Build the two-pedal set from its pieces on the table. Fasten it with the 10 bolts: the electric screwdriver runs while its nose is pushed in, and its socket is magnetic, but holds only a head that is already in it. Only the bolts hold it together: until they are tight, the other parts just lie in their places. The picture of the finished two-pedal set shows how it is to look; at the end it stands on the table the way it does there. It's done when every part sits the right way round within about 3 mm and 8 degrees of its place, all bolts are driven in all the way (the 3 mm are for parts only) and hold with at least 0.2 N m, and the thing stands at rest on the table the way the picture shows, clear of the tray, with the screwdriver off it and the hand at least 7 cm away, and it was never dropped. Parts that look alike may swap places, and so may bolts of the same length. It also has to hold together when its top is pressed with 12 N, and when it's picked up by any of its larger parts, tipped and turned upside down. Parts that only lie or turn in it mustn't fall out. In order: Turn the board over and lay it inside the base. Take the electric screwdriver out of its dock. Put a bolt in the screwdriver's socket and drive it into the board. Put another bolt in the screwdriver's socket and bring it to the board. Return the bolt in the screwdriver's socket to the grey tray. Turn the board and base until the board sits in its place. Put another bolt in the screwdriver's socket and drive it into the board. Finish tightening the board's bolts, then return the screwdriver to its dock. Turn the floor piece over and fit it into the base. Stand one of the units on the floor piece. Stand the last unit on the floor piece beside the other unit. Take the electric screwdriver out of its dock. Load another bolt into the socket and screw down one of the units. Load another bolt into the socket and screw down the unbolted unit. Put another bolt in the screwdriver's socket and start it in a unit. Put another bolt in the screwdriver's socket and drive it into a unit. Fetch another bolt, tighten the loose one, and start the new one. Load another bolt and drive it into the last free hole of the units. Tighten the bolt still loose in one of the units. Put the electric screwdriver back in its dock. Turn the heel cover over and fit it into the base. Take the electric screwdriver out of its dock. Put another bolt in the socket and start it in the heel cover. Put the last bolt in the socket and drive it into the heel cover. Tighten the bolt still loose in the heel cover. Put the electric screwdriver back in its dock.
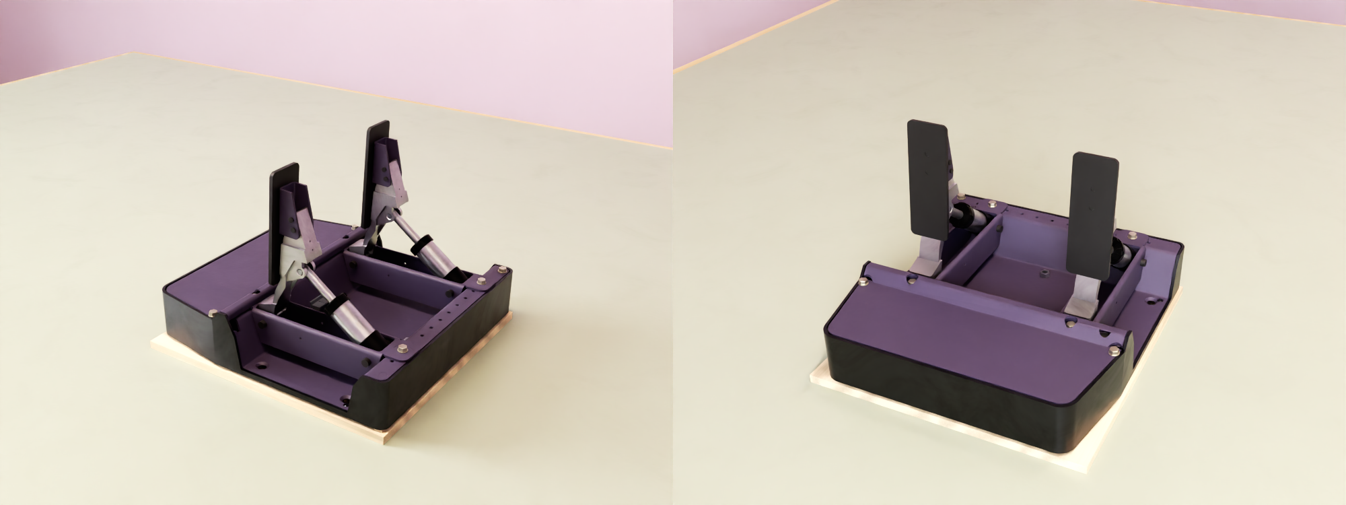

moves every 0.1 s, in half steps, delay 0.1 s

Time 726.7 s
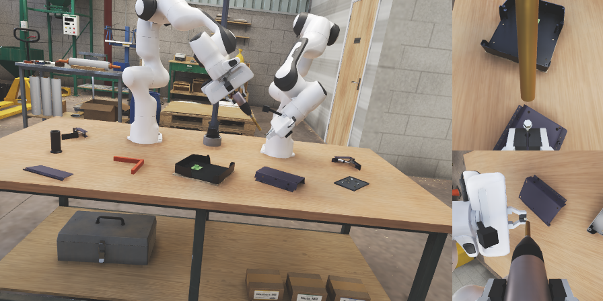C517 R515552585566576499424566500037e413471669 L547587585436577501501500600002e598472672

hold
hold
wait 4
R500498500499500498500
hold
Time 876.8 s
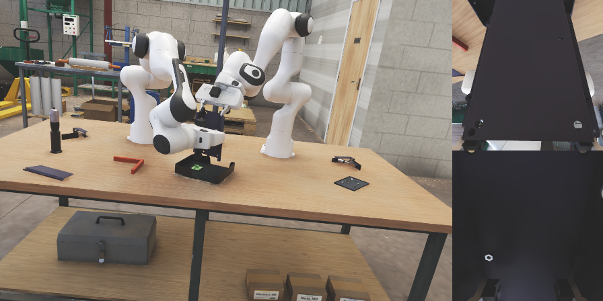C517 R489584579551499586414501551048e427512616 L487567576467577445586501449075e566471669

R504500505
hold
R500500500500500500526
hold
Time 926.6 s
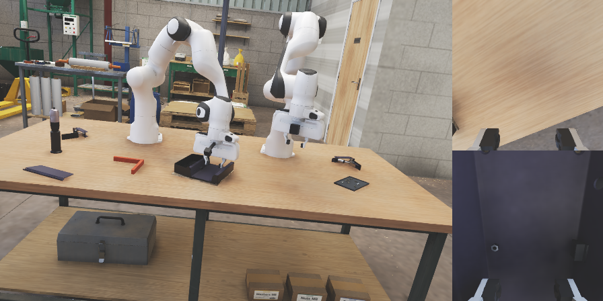C517 R495626589496599490406500534048e451492657 L574589572500600500587500450050e581470668

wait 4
R500498500
R500494500
R500486500
R500478500502498499500
R501466497504498499500
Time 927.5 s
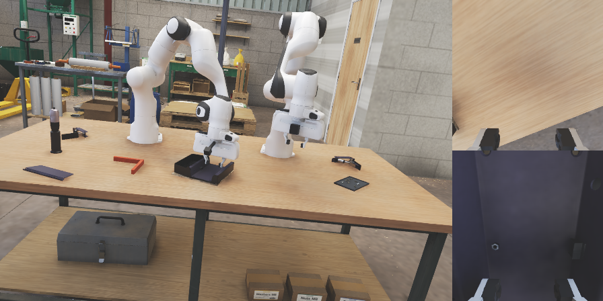C517 R495625589496599490406500535048e450492658 L574589572500600500587500450050e581470668

R501454497506500498500
R501440496508500497500
R499434496509500497500
R499436496509500497500
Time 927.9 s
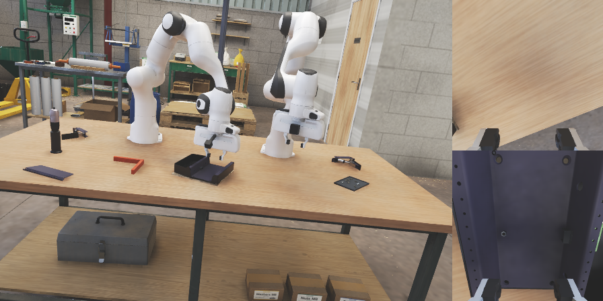C517 R495615589498600494406500534048e444486659 L574589572500600500587500450050e581470668

R501444497508500497500
R502460499506500500500
R502474499504500501500
R502488499
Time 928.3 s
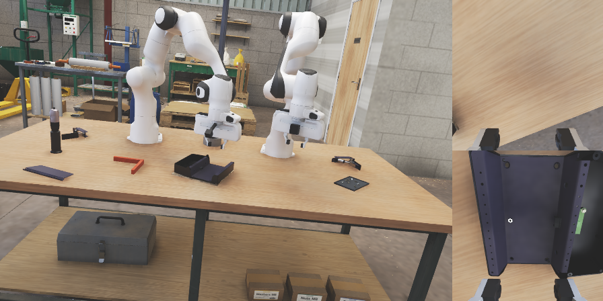C517 R495604588500600499406500534048e436481660 L574589572500600500587500450050e581470668

hold
R500500500502500499500
hold
hold
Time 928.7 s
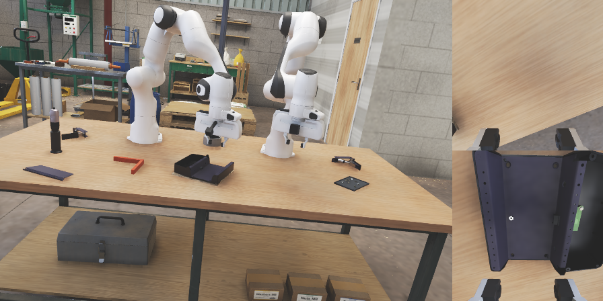C517 R496602588500600500406499534048e436481660 L574589572500600500587500450050e581470668

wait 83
L500500500500500500497
L507500502
L519502506500498500500
L538504512500494500497
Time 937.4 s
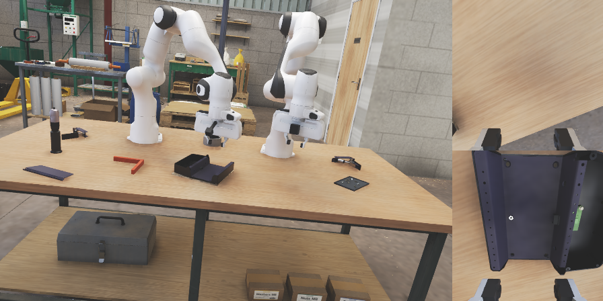C517 R496602588500600501406500534048e436481660 L574589572500600500587500450047e581470668

L555506519500490500500
L573508528500488500500
L584512534500486500500
L590512539500486500500
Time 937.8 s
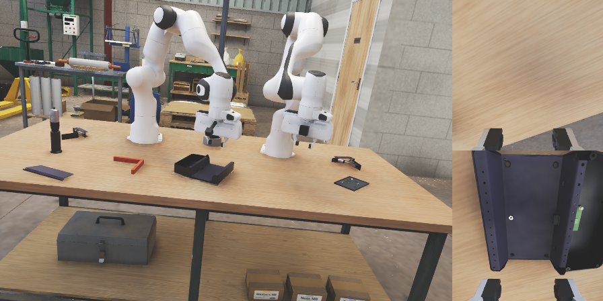C517 R496602588500600501406500534048e436481660 L586591576500600500590500456044e584470671

L589512543502486499500
L589512548502486499503
L585514549502486499500
L582514552500486500500
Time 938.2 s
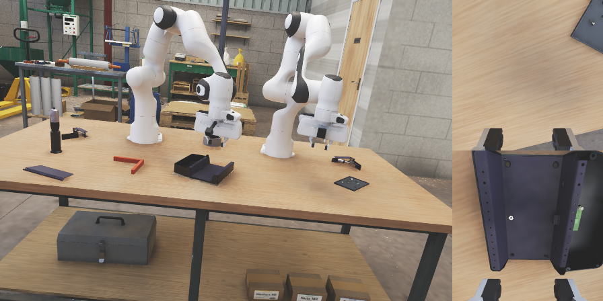C517 R496602588500600501406500534048e436481660 L605593585499600500594501465044e589469676

L580510555500484500497
L577510558501484497500
L576512560501486497500
L575512565502486499497
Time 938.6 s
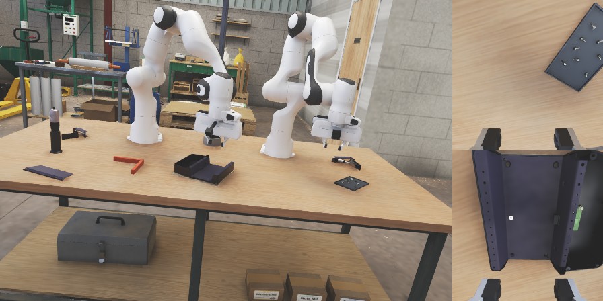C517 R496602588500600501406500534048e436481660 L622596597499600500597501476047e592470681

L576512567500486500500
L574514567500486500500
L570514569502484499500
L567514570502484499500
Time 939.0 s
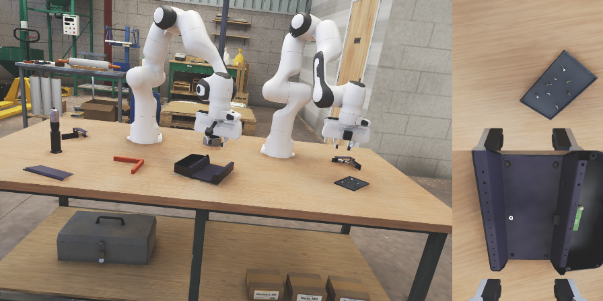C517 R496602588500600501406500534048e436481660 L638599611499600500599501486044e593470686

L565514571501486497503
L564516573501486497500
L562514574502486499500
L559512577502486499500
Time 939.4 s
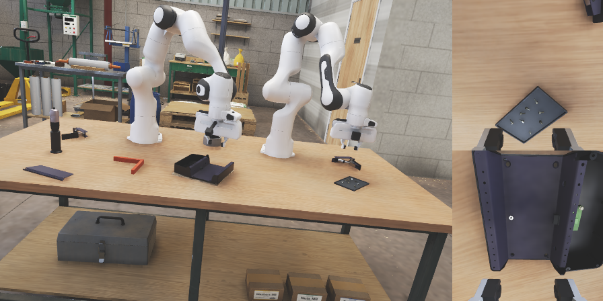C517 R496602588500600501406500534048e436481660 L650601625499600501600501495044e594470687

L557512580501486497497e510502503
L554510583501484497500
L553510585502484499497
L547510581502486499500
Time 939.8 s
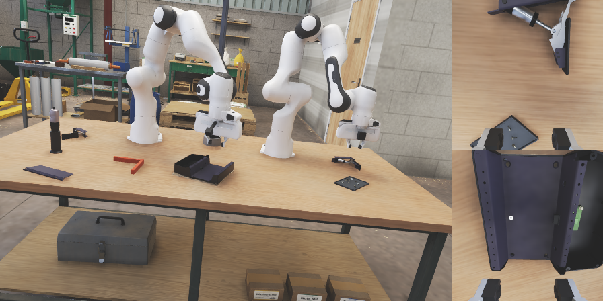C517 R496602588500600501406500534048e435481660 L664604644500600501600500507044e596471688

L541510570502488499500
L531508553502492499500
L521506535502494499500
L510504518
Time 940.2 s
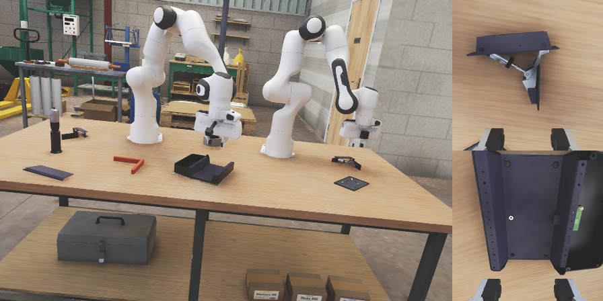C517 R496602588500600501406500534048e435481660 L672606659499600502599501516042e598471684

hold
hold
hold
hold
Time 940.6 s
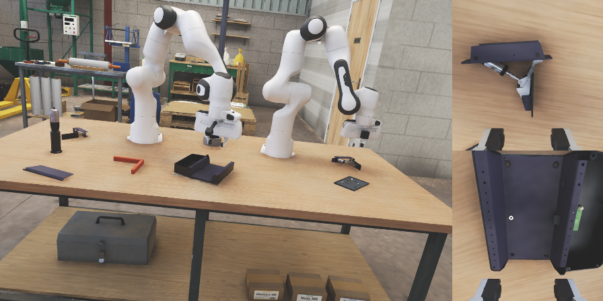C517 R496602588500600501406500534048e436481660 L674607662499600502599500517042e598471681

hold
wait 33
L499506498
L501514497
L501526497
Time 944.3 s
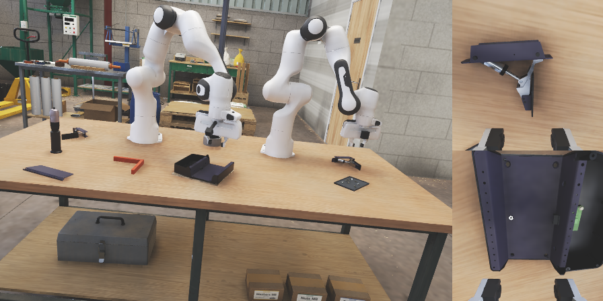C517 R496602588500600501406500534048e435481660 L674607661499600502599500517042e599471679

L499538498
L496552499
L496560499
R500500500 L495560498
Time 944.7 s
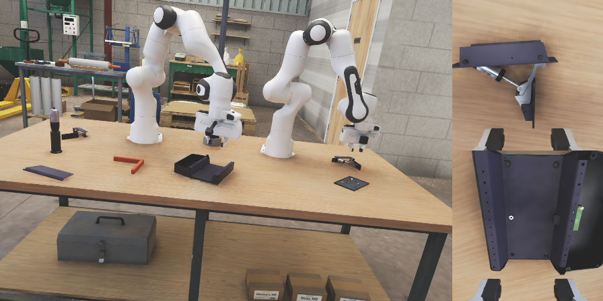C517 R496602588500600500406500534048e436481660 L674615661499600502599500517042e602475660

L497556497
L497548499
L498540501
L500528500
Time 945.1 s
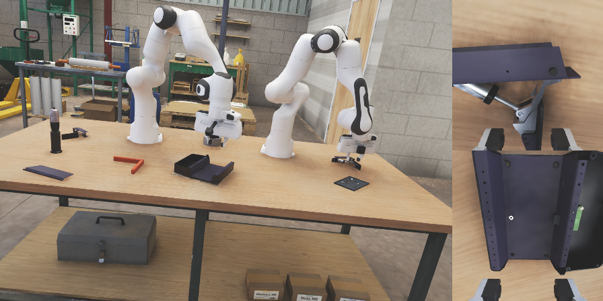C517 R496602588500600500406500534048e436481660 L673627661499600502599500517042e612483651

L500520500
L500512500
L500506500
L500504500
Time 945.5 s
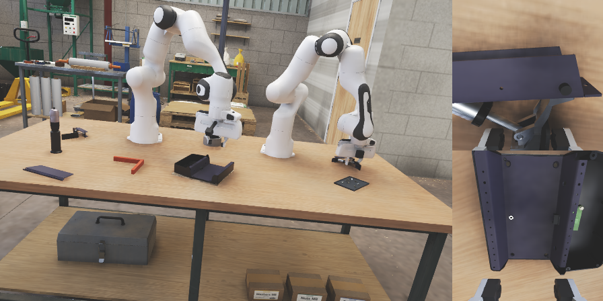C517 R496602588500600500406500534048e436481660 L673631661499600502599500517042e616486649

L500504500
hold
hold
L499500498
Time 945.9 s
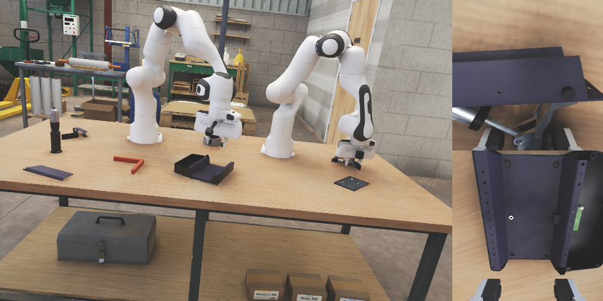C517 R496602588500600501406500534048e436481660 L673632661499600502599500517042e617486648

hold
hold
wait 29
L500500500502498499460
L500500500502498499460
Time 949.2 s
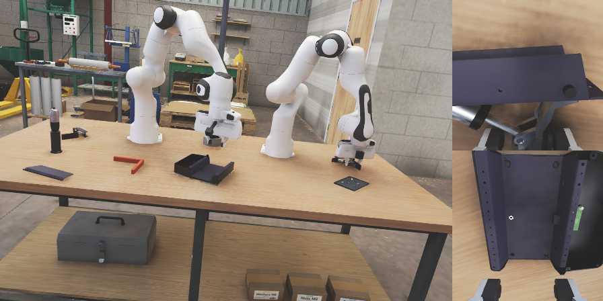C517 R496602588500600501406500534048e436481660 L673632660500600502598500517042e617486648

L500500500500500500460
L501500502500500500460
hold
L500500500
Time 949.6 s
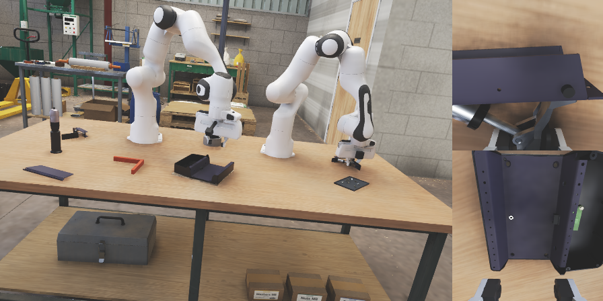C517 R496602588500600501406500534048e436481660 L673632660500600503598500518027e617487648

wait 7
L500498500
L500496500
L502486499
L502478499
L500468500
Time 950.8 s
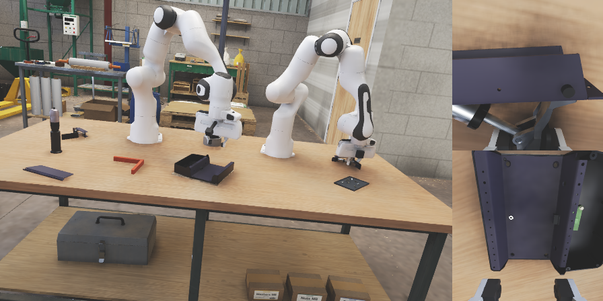C517 R496602588500600501406500534048e436481660 L673631660500600503598500518027e616486648

L498466501
L499470498
L497480499
hold
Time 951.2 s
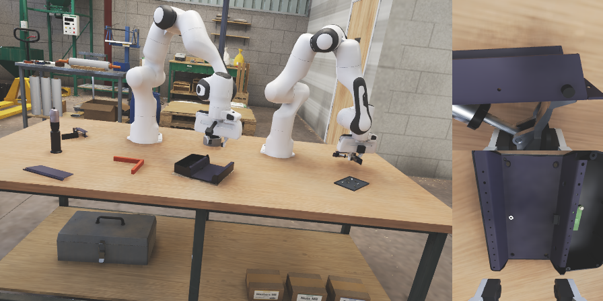C517 R496602588500600501406499534048e436481660 L673624660500600503598500518027e610481652

L500496500
hold
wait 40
R500498500500500500468 L499498498500502500500
R497492499500496500500 L495498493503504501500
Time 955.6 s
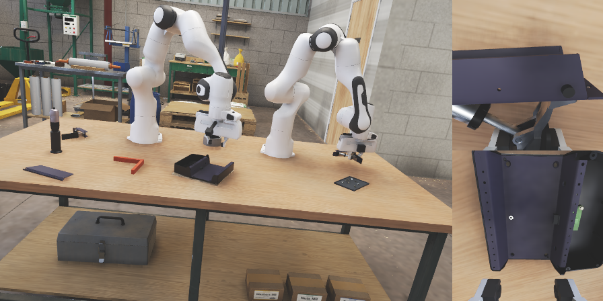C517 R496602588500600501406500534048e436481660 L672624660500600503598500518027e609480652

R496482495499490498500 L488496485503508503500e485500486
R492468490499484498500 L476494472506516506500
R490458489500476500500 L465492461509520507500
R489446487502470499500 L457488449511524509500
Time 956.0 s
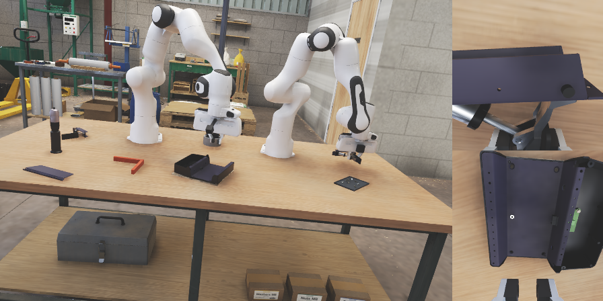C517 R495600587500600500404500529016e433479661 L671623658498600504599501513027e606480651

R489440487502468499500 L451488445512528511500
R487438486499468498500 L449488444513530512500
R487440486499468498500 L447488446513530512500
R488440485501468497500 L447486446511528513500
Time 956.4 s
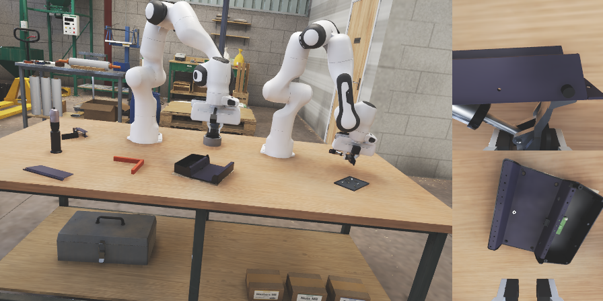C517 R492586584501600501400501504016e425476662 L660621646492599515599509492027e597478649

R488440483502468499500 L446488449512528515500
R488438483500470500500 L447486451510528516500
R490436484499470498500 L448484453510528516500
R490436484499468498500 L446484453508526516500
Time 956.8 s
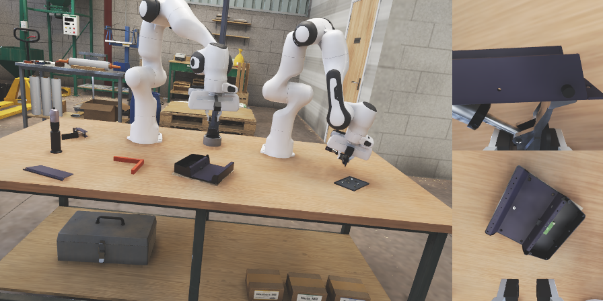C517 R490573581502600501402502480016e419473664 L648618635487596525594520472027e591476651

R487442486501468497500 L442486455508526518500
R490448489501472497500 L441486457508526518500
R492458490500478500500 L440486455508526518500
R495468491500484500500 L440484455507526521500
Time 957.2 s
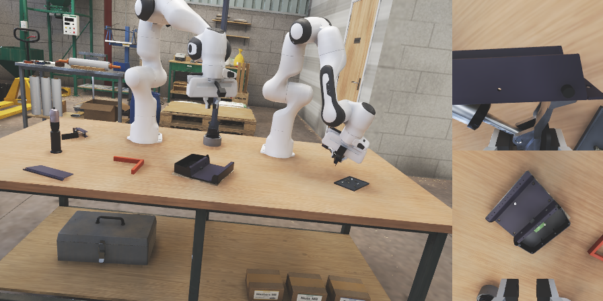C517 R487562578503600502409504459016e414472665 L638616626482592533585532458027e588475652

R497480492500490500500 L438484456507526521500
L439484458507524521500
R500500500 L437486460507524521500
L436488461506524523500
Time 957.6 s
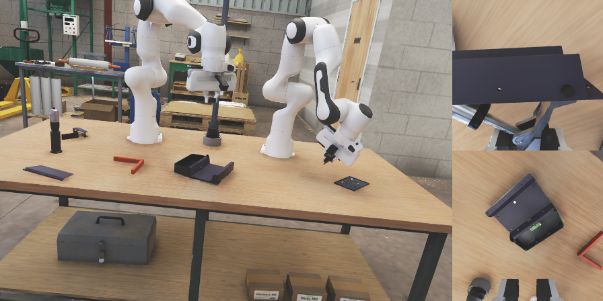C517 R487556576503600502414504449016e413472666 L623612616476587544568547443027e585475650

L434488462506524523500
L434486464506522523500e475510477
L434484464506522523500
L433484466505522526500
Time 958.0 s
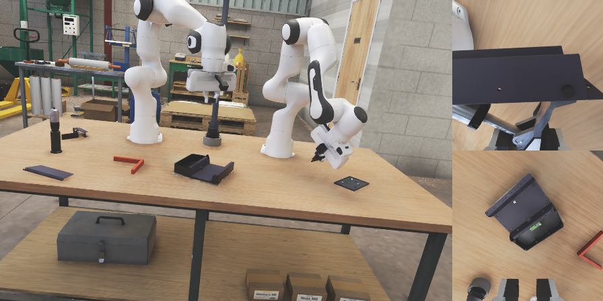C517 R486556576503600502414504450016e413472666 L609609608471580552547560435027e580477646

L431486467505520526500
L431486467505520526500
L430488469505520526500
L430488469503518527500
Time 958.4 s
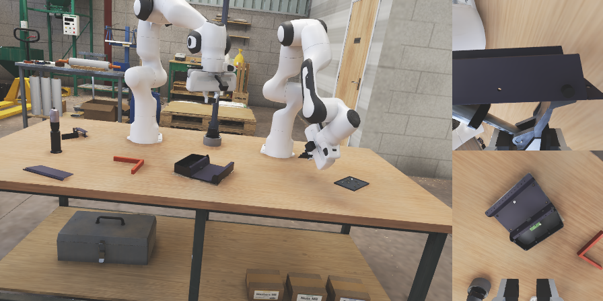C517 R486556576503600502414504450016e413472666 L595606601466572560524569431027e576479642

L431488471504518528500
L431484471504518528500
L429482472504516528500
L429484472504516528500
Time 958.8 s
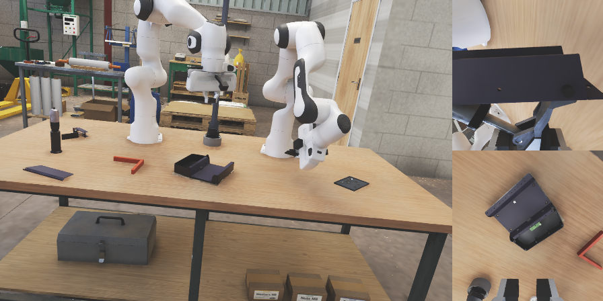C517 R486556576503600502414504450016e413472666 L579604594462564567500573431027e573483637

L430486476504516528500e479520476
L431486478502514529500
L431486479502514529500
L430486482502512531500
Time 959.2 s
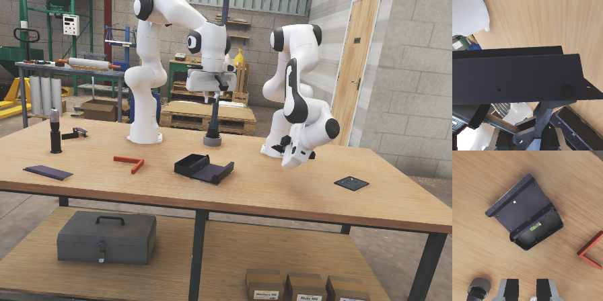C517 R486556576503600502414504450016e413472666 L564600589459554573476571434027e569486632

L427486485502512531500
L426486483502512531500
L426484481502512531500
L428486483500510532500
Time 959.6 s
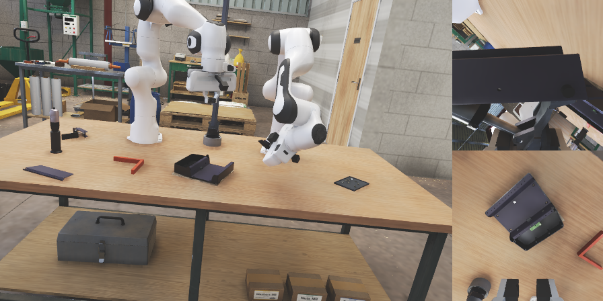C517 R486556576503600502414504450016e413472666 L549597585455543578454564438027e567490628

L429486484500508532500e483522483
L428486489500508532500
L427484491500508532500
L427484491500506532500
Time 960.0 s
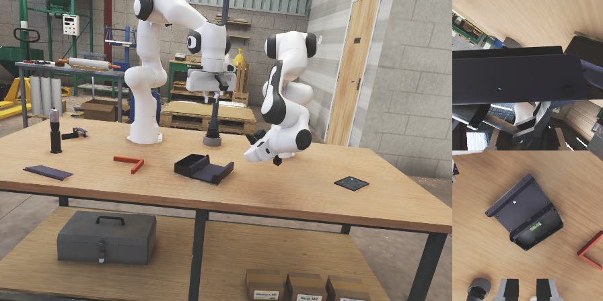C517 R486556576503600502414504450016e413472666 L535594582453534582437552442027e563495623

L425486492500506532500
L425486492500506532500
L426484494500504532500
L427486496501504534500
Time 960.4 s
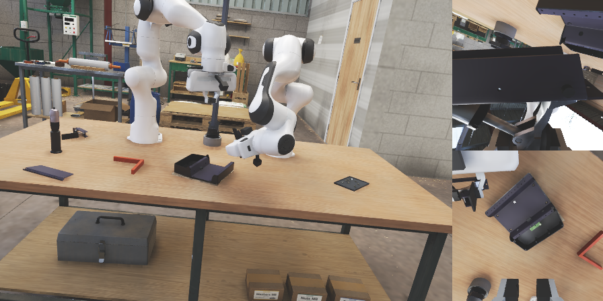C517 R486556576503600502414504450016e413472666 L517591580451522585422533447027e561500620

L427488498501504534500
L427488498500502532500e480530486
L429488497500500532500
L435488501502500529500
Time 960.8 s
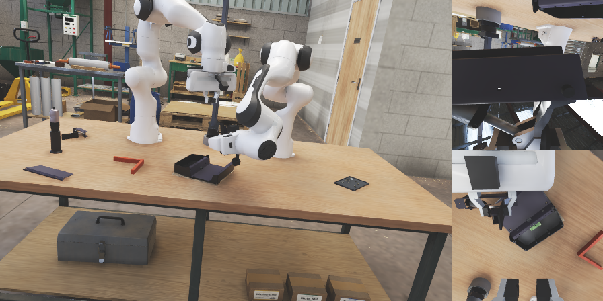C517 R486556576503600502414504450016e413472666 L501588579450510586415512449027e558506616

L447490506502500523500
L463492504500500517500
L477496502500500511500
hold
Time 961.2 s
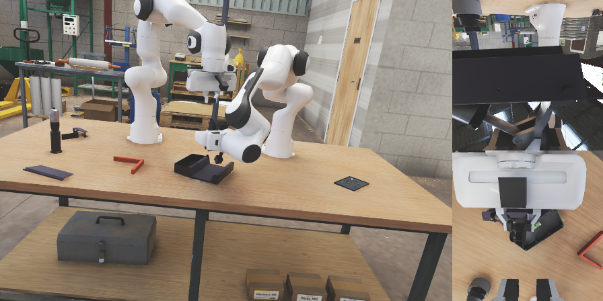C517 R486556576503600502414504450016e413472666 L490586580450501587413498450027e556511614

hold
hold
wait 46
R500502500
R501508502
